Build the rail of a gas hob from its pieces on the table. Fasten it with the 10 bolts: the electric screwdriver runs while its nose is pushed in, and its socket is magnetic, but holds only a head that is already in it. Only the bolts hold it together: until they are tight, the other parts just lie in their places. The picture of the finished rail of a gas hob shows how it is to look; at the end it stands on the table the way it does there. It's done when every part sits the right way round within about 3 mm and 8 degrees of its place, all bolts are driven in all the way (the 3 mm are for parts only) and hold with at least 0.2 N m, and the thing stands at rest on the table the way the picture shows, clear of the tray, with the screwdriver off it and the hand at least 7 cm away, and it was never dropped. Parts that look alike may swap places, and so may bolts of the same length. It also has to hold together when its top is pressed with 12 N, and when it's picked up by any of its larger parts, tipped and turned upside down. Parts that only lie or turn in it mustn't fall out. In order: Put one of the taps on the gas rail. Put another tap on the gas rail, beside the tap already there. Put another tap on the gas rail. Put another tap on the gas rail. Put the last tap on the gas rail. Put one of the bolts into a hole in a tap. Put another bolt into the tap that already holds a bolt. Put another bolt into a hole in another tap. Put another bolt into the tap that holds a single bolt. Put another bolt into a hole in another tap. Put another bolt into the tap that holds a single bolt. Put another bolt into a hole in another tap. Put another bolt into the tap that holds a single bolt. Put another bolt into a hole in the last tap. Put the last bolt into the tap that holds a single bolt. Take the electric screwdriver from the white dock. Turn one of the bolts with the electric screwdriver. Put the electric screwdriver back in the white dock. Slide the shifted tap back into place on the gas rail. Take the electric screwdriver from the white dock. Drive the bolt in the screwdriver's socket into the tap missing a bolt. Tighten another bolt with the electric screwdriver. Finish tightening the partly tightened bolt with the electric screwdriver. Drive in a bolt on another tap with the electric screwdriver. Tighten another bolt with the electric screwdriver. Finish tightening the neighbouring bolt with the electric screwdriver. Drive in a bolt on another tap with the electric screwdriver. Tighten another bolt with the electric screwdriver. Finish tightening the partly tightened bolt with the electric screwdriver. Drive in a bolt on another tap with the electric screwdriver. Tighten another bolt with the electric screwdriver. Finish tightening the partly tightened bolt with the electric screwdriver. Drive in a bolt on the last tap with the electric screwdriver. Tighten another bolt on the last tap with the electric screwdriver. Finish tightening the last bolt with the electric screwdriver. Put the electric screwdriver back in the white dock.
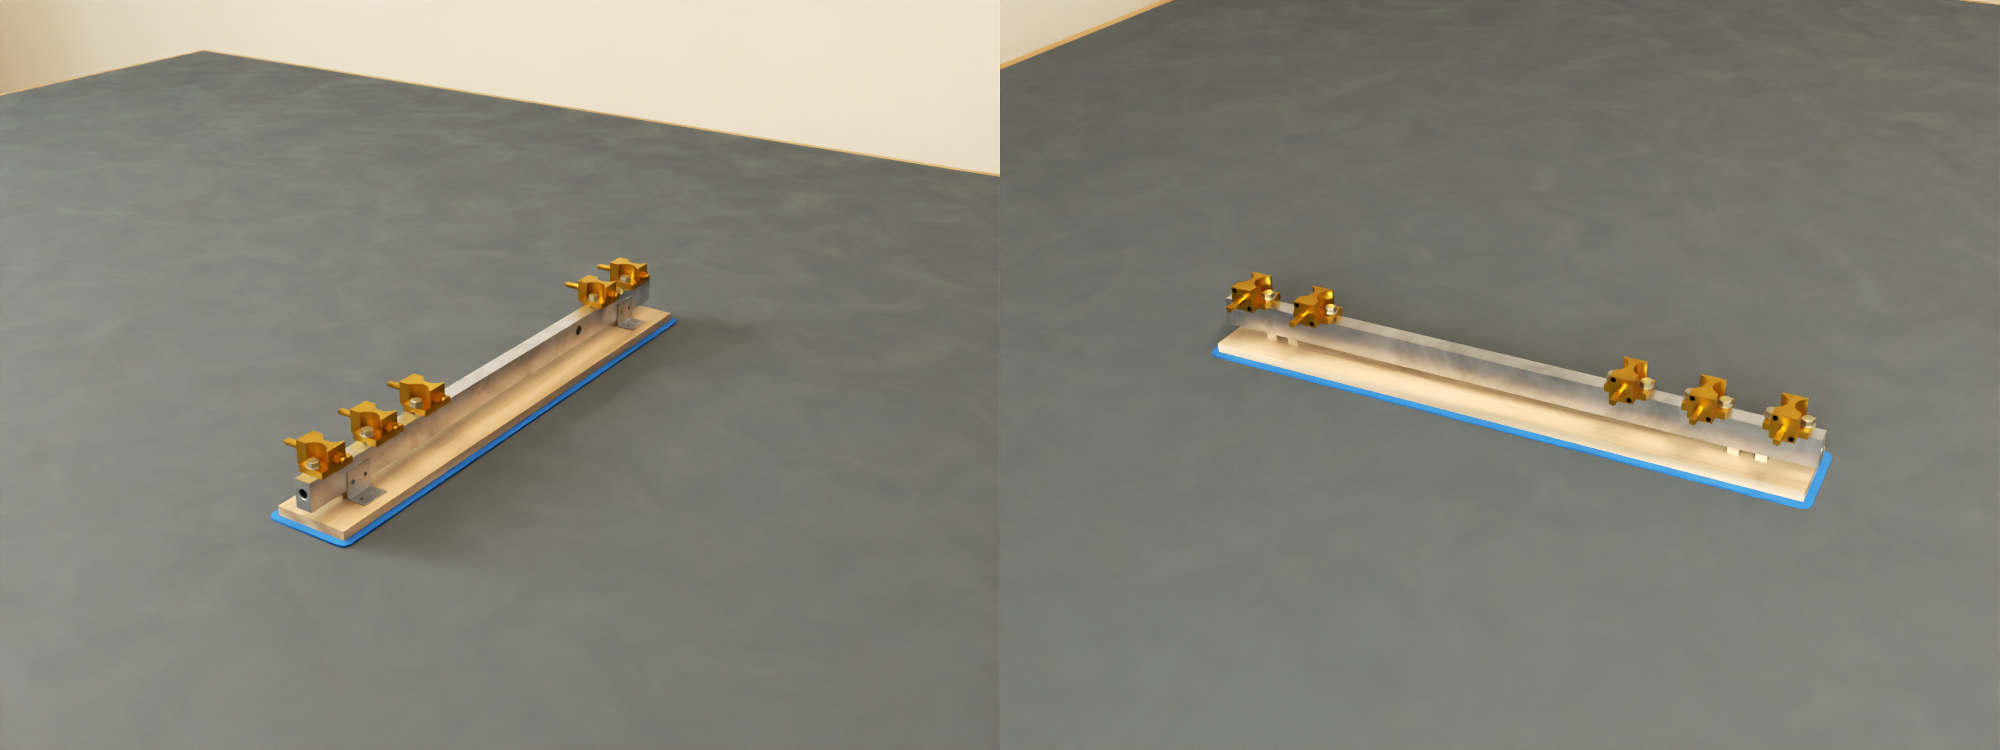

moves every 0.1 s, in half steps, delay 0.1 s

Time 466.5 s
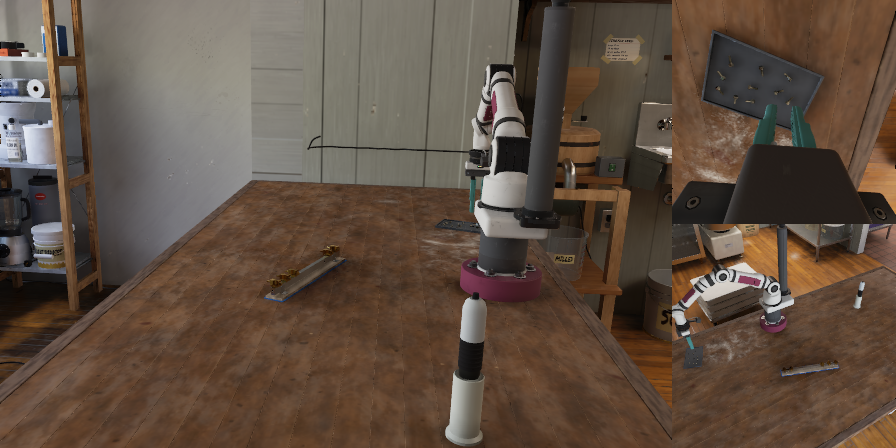C515 R608607697500600499598499478016

R514530503500574500500
R511532503501558501500
R507532501503534500500
R504524501501514499500
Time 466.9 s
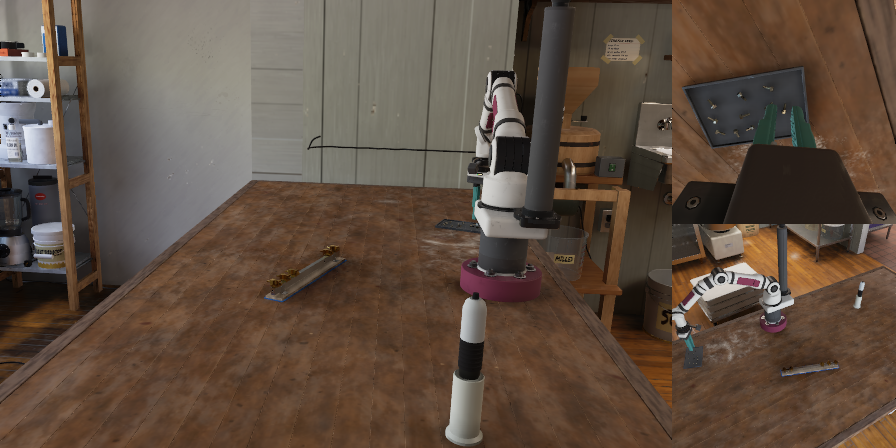C515 R611613697500600499574499433016

hold
hold
hold
hold
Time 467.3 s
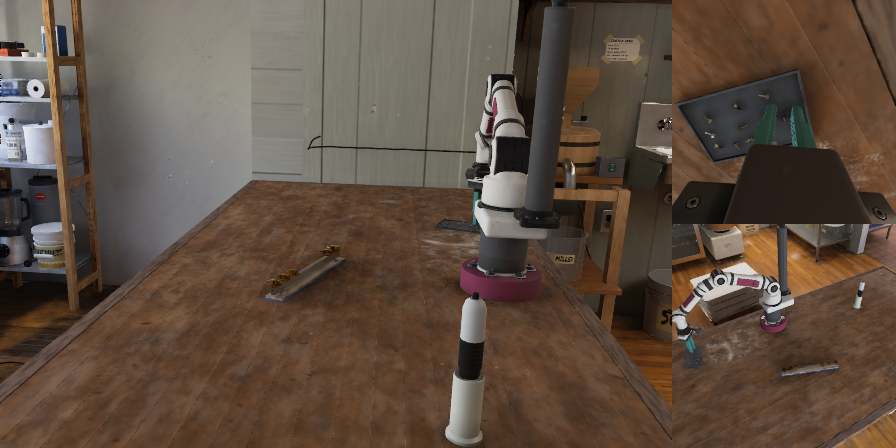C515 R612616697501600500570499429016

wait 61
R500500500500500500493
R500506500
R501512499500498500500
R501514499
R500510500
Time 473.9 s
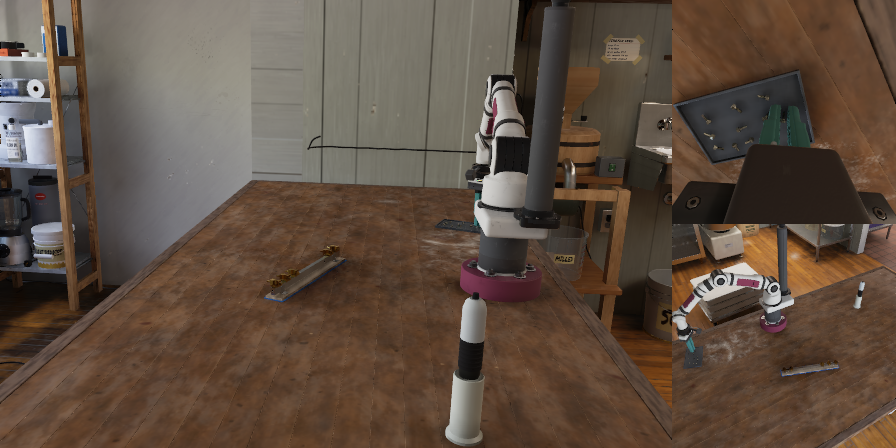C515 R612617697501600500571499429007

R500506500
hold
R500502500500500500493
hold
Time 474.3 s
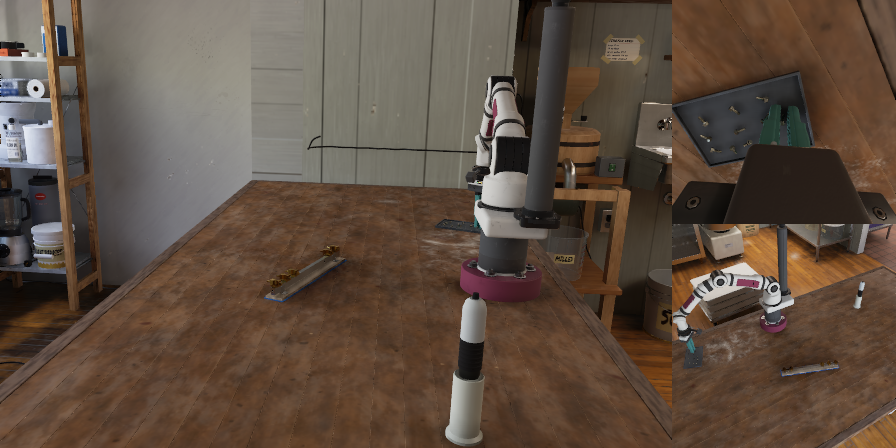C515 R612618697501600500571499430007

hold
hold
hold
hold
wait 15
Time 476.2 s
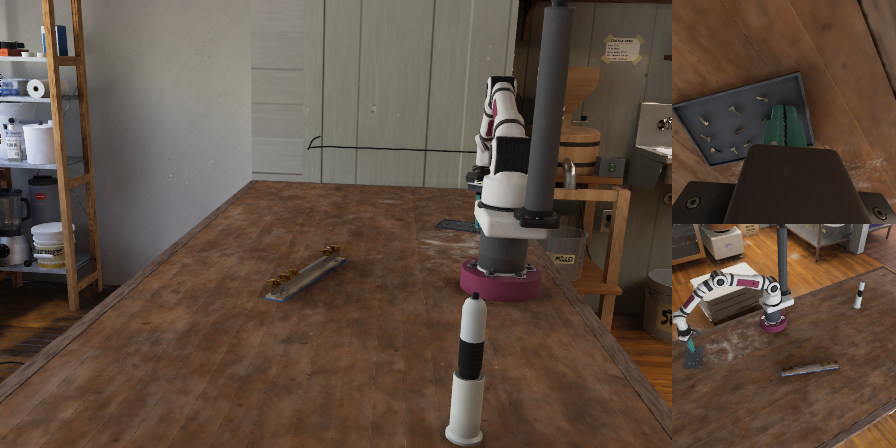C515 R612618697501600500571499430002

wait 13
R500502500500500500514
R500502500500500500509
hold
hold
hold
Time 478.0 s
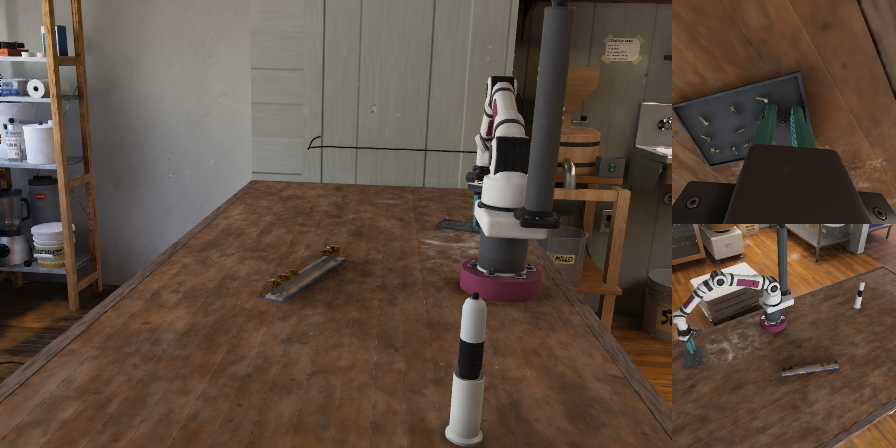C515 R612618697500600500571500430011

hold
R500502497
R496500496
R491500492501500499500
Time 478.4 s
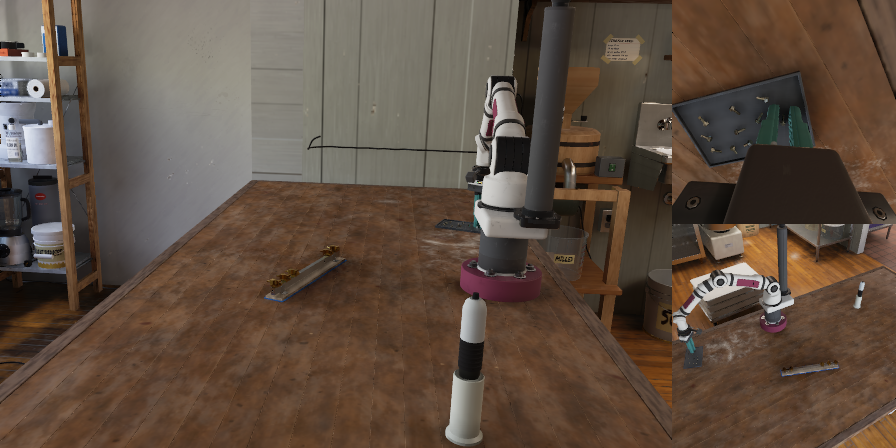C515 R612618696500600500571500429011

R489498489
R487498487503500497500
R490500490
R493502493501498499500
